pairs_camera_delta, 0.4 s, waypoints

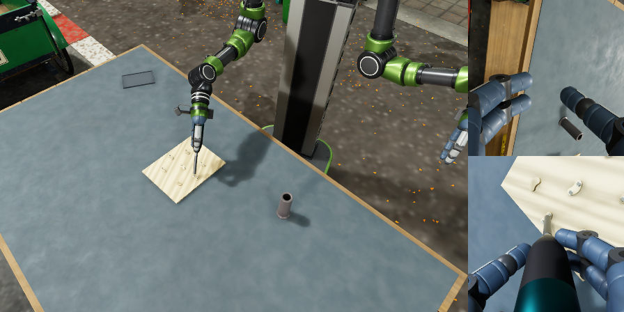R -130 -38 1140, -13 90 42, -9 -43 90, 22, tips 0 -21 144, 12 17 146, -12 20 146. L 614 4 937, -31 88 37, -50 18 -85, 26, tips 0 22 146, 12 -21 147, -12 -21 147. Base. Camera 992, 0 -63 -78

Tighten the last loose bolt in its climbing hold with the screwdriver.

R: position x=-4 y=+33 z=-44 rotation rx=+21.9 ry=+5.0 rz=-4.0 grip=-14 thumb thumb_x=+0 thumb_y=+21 thumb_z=-9 index index_x=+0 index_y=-17 index_z=-7 middle middle_x=+0 middle_y=-18 middle_z=-7 | L: position x=+0 y=+0 z=+0 rotation rx=+0.2 ry=+0.1 rz=+0.4 grip=+1 thumb thumb_x=+0 thumb_y=-1 thumb_z=+0 index index_x=+0 index_y=+1 index_z=+0 middle middle_x=+0 middle_y=+0 middle_z=+0 | base forward=+0 left=-1 turn_left=+0.0
